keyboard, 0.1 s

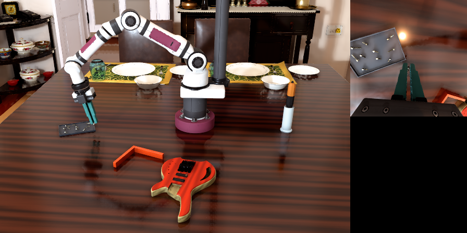R -342 653 1363, 22 98 3, 97 -21 -8, 6. Camera 1467, 0 42 91, 100 1 0

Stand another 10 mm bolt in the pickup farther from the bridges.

> d13 r4 s12 i2 e3 l2 x2
